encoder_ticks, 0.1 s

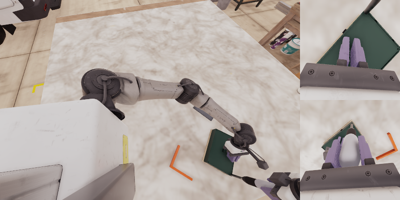R joints 104 24 -111 90 93 -82 -52, 576 -126 1007, 9 -20 -98, -89 -46 1, 34. L joints 62 13 -77 64 -88 57 -52, 601 -46 834, -2 -62 -78, -100 2 0, 8. Torso joints 327. Base. Camera 167 60 1454, 5 42 -91, 99 -12 0
3226,2317,780,3076,3102,1117,1451,34,2759,2192,1173,2771,1052,2701,1451,8,327,0,0,2048

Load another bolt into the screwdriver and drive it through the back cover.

3223,2316,779,3076,3100,1118,1453,13,2758,2192,1173,2772,1052,2701,1451,9,328,0,0,2048
